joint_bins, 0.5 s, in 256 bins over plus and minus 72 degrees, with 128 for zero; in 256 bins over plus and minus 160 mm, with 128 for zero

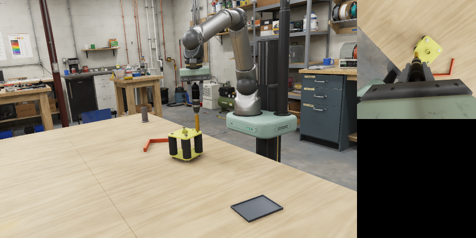R joints -34 24 -13 86 5 70 140, 531 223 240, 0 0 -100, 87 -50 0, 30. Torso joints 429. Base. Camera 1103 1093 426, -47 -85 -24, -86 50 -7

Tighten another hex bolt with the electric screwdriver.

128 128 128 128 128 127 128 2 128 128 128 128
